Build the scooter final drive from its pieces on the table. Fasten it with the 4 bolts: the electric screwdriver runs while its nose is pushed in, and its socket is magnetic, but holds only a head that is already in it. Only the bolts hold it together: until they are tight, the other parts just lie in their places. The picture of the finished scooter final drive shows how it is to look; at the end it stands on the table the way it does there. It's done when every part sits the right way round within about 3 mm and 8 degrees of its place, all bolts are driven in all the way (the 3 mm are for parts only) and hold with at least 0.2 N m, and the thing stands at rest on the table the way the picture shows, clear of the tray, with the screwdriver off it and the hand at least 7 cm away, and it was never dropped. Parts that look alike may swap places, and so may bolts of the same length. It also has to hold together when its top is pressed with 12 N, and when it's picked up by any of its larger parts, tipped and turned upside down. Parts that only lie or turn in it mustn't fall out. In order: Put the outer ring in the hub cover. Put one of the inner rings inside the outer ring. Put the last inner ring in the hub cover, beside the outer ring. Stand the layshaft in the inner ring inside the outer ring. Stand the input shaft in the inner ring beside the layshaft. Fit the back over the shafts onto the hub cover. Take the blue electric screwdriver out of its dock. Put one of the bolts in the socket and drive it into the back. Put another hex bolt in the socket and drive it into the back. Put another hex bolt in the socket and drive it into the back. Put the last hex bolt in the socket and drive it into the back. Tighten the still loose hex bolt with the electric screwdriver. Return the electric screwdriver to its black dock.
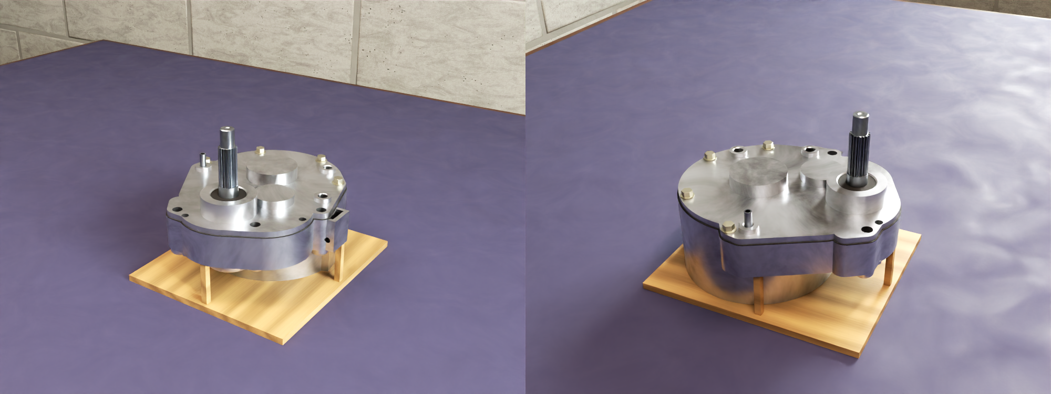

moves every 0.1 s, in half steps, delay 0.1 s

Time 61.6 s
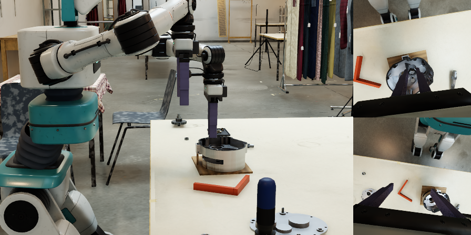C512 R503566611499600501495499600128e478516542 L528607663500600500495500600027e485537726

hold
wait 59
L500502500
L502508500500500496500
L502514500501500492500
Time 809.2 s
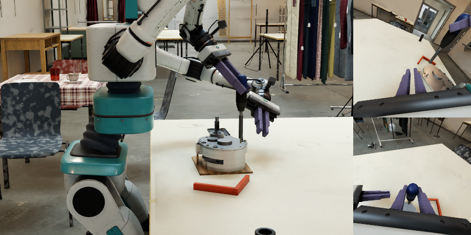C512 R553565643563570466453500412034e513479601 L571605667490543410415449485012e516564769

L494504540515486528500
L492504539515486528503
L494502540515484528500
L494502540517482528500
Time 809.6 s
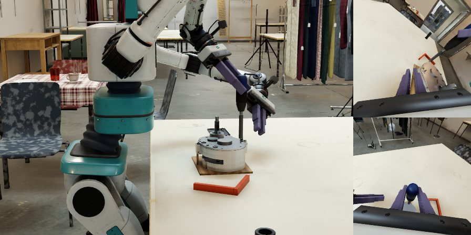C512 R553565643563570466453500412034e513480601 L569607677490552415433434467015e514557776

L492502539518482526496
L492504541516482526500
L492506541516482526500
L488506539516480524500e492468519
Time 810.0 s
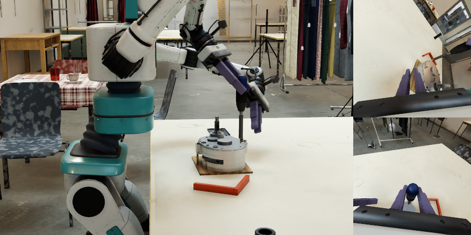C512 R553565643563570466453500412034e513480601 L568608686490561421453427450011e512552781

L490502541516480524500
L490502541516480524500
L492504541516478524500
L492504539516478524500
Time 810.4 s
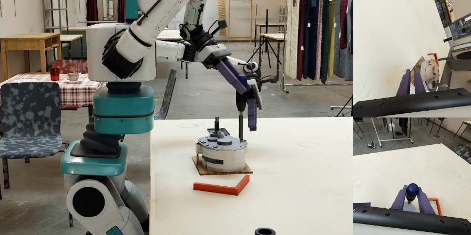C512 R553565643563570466453500412034e513480601 L566609695491567427473427437011e510546784

L492506541516478522500
L492506541516476522500
L490504539516474522500
L490506539516476520500
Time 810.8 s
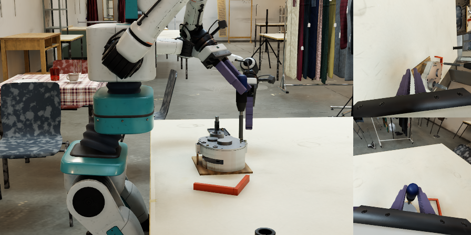C512 R553565643563570466453500412034e513480601 L564610704492574434498433426011e507542788

L490504539516476520500
L490504539516474520503
L488504539514474517500
L490504537514474517500
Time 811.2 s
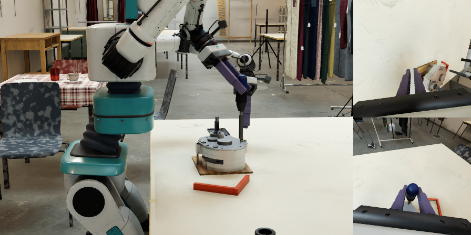C512 R553565643563570466453500412034e513480601 L562611713493581441522444420012e504537790

L488506539516472518495
L488506539517472516500
L490504541515472515500
L490504543515472515506
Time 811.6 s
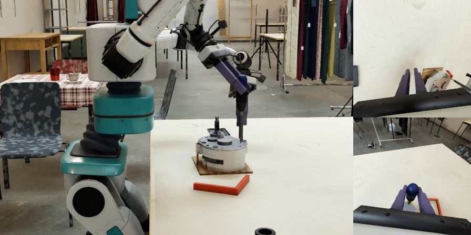C512 R553565643563570466453500412034e513480601 L559612723494587451548459423014e500533794

L490504541515472515500e487480507
L490506541515470513500
L492506541515470513500
L492506541515470511500
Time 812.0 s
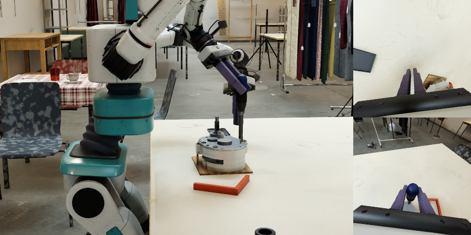C512 R553565643563570466453500412034e513480601 L557613732495591459569473432010e497530795

L492506541515470511500
L492504543515470511500
L490506543515468509500
L492504543513468507500
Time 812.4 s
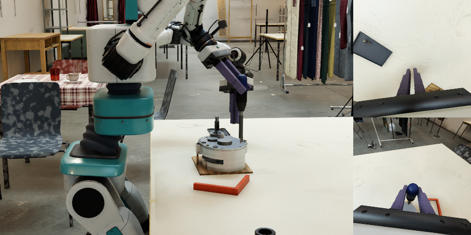C512 R553565643563570466453500412034e513480601 L555614740496594467583485446010e495528796

L492504543513468507500
L492504541515468507500
L490506539515468507500
L490504539513468507500e491488505
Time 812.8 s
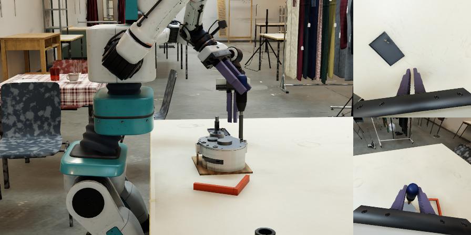C512 R553565643563570466453500412034e513480601 L553615750498597477594495467010e491527798

L488504539514468505500
L488506541514468503500
L490508541514468503500e483514508
L494506542514468503500
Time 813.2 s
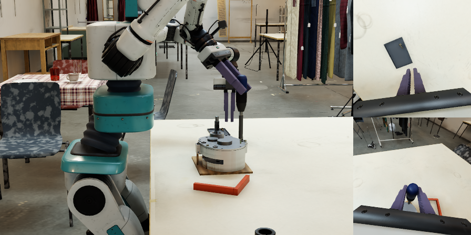C512 R553565643563570466453500412034e514479602 L550616759499599486600500492010e489525800

L494506542514468501500
L494502540512468501500
L493502533510472501500
L493502528510478501500
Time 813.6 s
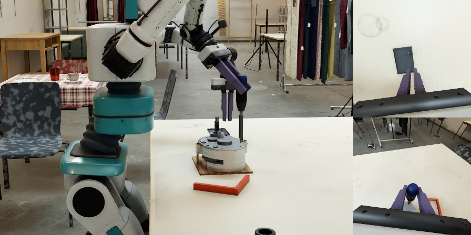C512 R553565643563570466453500412034e513480601 L549617768500600496598501519010e485527802

L494502520506486501500
L497504512504492500500
hold
hold
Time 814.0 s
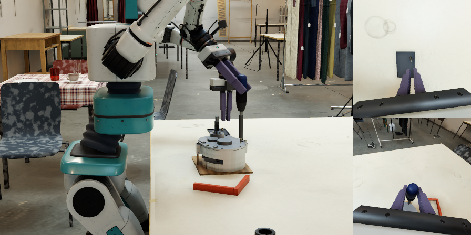C512 R553565643563570466453500412034e513480601 L548618771500600500597500526010e484527802

hold
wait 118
R500500500
R500502498
R500506498
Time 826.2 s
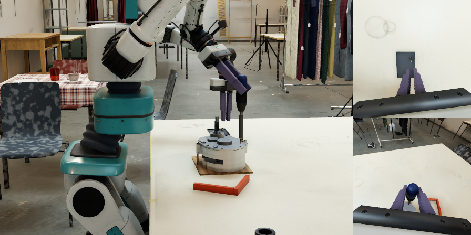C512 R553565643563570466453500412034e513480601 L548618771500600500597500526010e484527802

R502508500
R502508500
R500506500
R498506500
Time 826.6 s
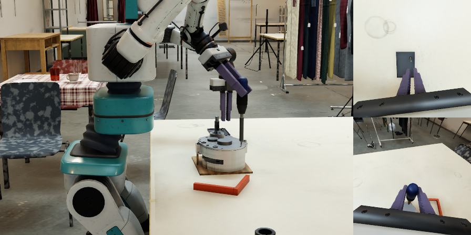C512 R553567643563570466453500412034e514481602 L548618771500600500597500526010e484527802

R498508500
R498508500
R500510500
L500500500
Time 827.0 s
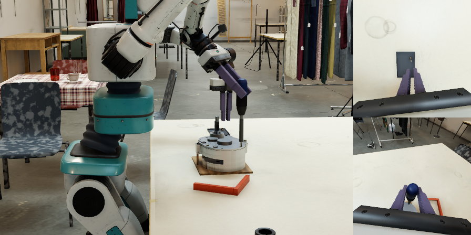C512 R553568643563570466453500412034e514481602 L548618771500600500597500526010e484527802

hold
hold
hold
hold
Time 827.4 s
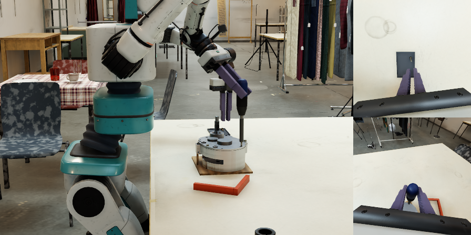C512 R553568643563570466453500412034e515481603 L548618771500600500597500526010e484527802

hold
hold
hold
hold
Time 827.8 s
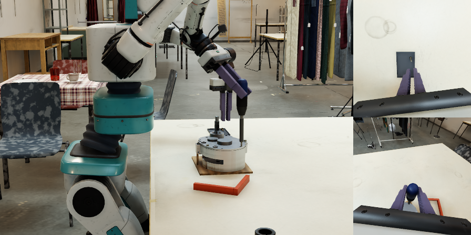C512 R553568643563570466453500412034e515481603 L548618771500600500597500526010e484527802

R498504498
R498500498
R498496500
R500494500
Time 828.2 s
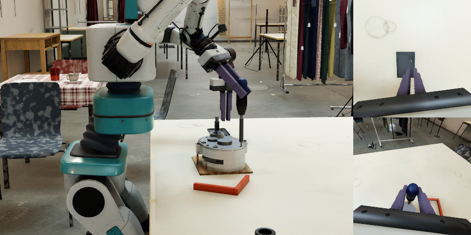C512 R553568643563570466453500412034e514481602 L548618771500600500597500526010e484527802

R500494500
R500494502
hold
R500500502
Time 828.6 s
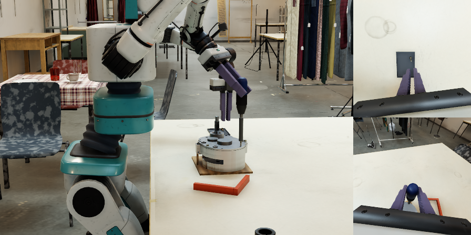C512 R553567643563570466453500412034e514481602 L548618771500600500597500526010e484527802

R498502500
R498502498
hold
R500500498
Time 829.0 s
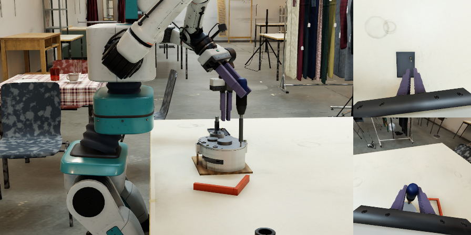C512 R553568643563570466453500412034e514481602 L548618771500600500597500526010e484527802

R500500498
R502500498
R502500498
R502500498
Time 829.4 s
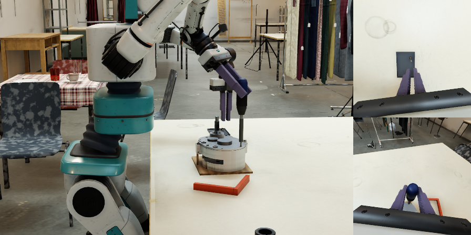C512 R553568643562571467453500412034e514481601 L548618771500600500597500526010e484527802

R502500500
R502500500
R502498502
R502498502
R502498504
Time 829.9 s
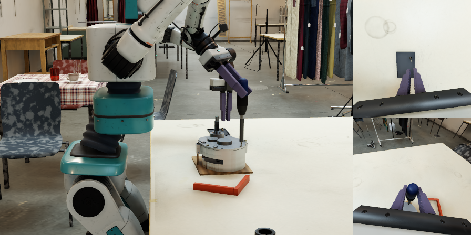C512 R553568643562571466453500412034e514481602 L548618771500600500597500526010e484527802

R500498504
R498498504
hold
R498498502
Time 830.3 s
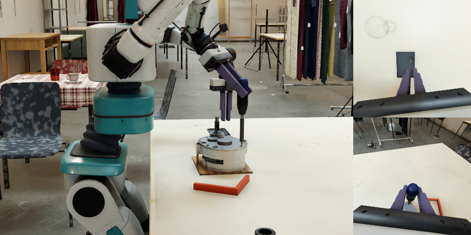C512 R553568644563570466453500412034e515481602 L548618771500600500597500526010e484527802

R496498500
hold
R496498498
R496498498
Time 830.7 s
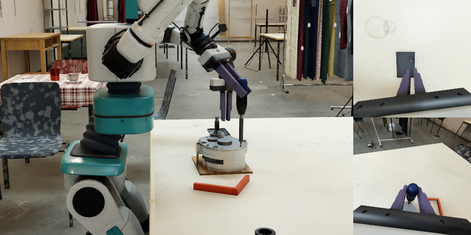C512 R553568643563570466453500412034e514481602 L548618771500600500597500526010e484527802

R498498498
hold
R500500498
R502502500
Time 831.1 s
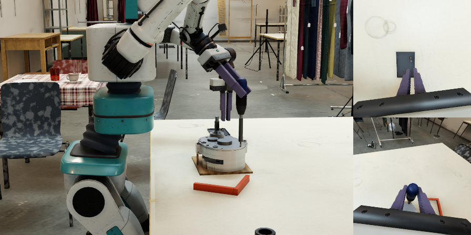C512 R553568643563570466453500412034e514481602 L548618771500600500597500526010e484527802

R502504500
R502504500
R500504500
R500502500
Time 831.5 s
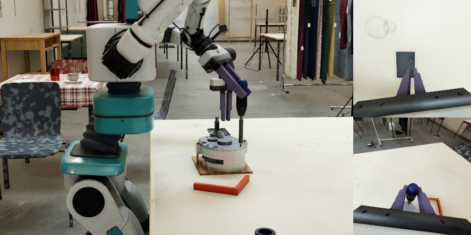C512 R553569643562571466453500412034e515481602 L548618771500600500597500526010e484527802

hold
hold
hold
hold
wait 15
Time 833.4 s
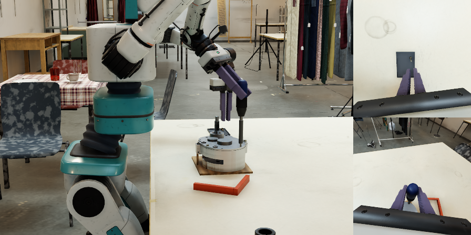C512 R553569643562571466453500412034e515482602 L548618771500600500597500526010e484527802

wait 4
R502500500
hold
R500502500
R500502500
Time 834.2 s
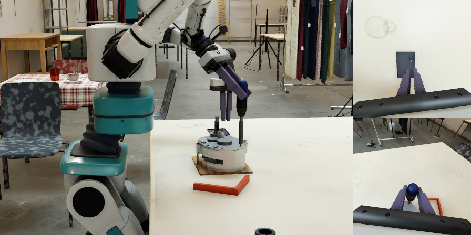C512 R553569643562571466453500412034e515482602 L548618771500600500597500526010e484527802

R498504500
R498504500
hold
R500502502
